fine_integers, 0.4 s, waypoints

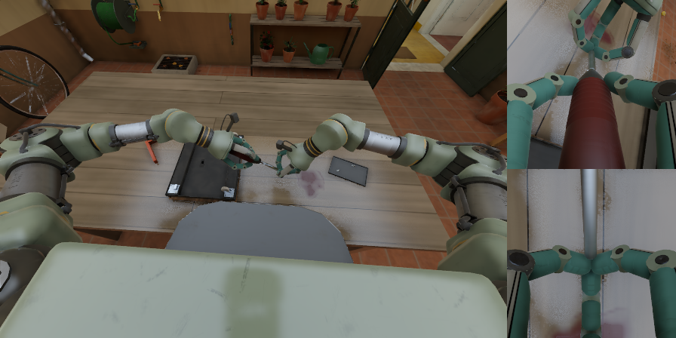R 426 -68 838, -2 51 -86, 87 -42 -27, 0, tips 0 -9 132, 7 4 132, -7 3 132. L 424 32 913, 1 -82 -57, -47 -50 73, 25, tips 0 22 145, 15 -13 144, -18 -8 144. Base. Camera 95 5 1369, 53 4 -85, 7 -100 0
42578,-6796,83773,-22853,-13301,-3381,19,0,-879,13170,719,377,13188,-659,332,13190,42431,3242,91263,21238,-5192,2924,2473,0,2164,14495,1468,-1266,14432,-1846,-788,14448,0,0,0

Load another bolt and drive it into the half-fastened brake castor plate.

42583,-6711,83671,-22904,-13311,-3362,0,0,-594,13019,278,180,12885,-274,139,12932,42332,3155,91402,20769,-7094,3912,994,0,181,13495,-942,543,12529,940,543,12545,-4,-4,1
